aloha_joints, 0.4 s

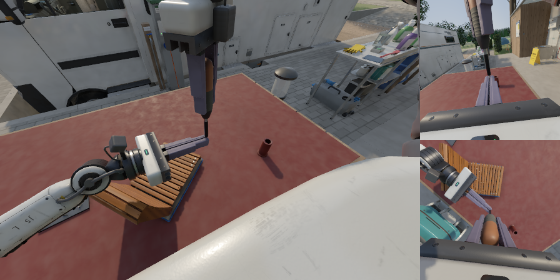R joints 128 35 -97 103 -57 98 29, 385 -135 367, 0 0 -100, 63 -77 0, 33. L joints 53 37 -74 116 -83 19 -37, 383 -125 240, 9 -98 -16, -100 -9 0, 2. Torso joints 349. Base. Head -25 50. Camera 140 -33 553, 58 -27 -77, -42 -91 0
[0.919, 0.644, -1.284, 2.031, -1.440, 0.326, -0.650, 0.01, 2.233, 0.613, -1.692, 1.801, -0.988, 1.708, 0.509, 0.26, 0.349, 0.000, 0.000, 0.000, -0.438, 0.872]

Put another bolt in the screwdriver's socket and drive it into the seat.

[0.915, 0.644, -1.282, 2.032, -1.436, 0.325, -0.656, 0.00, 2.193, 0.611, -1.641, 1.802, -1.011, 1.737, 0.272, 0.00, 0.349, 0.000, 0.000, 0.000, -0.437, 0.872]
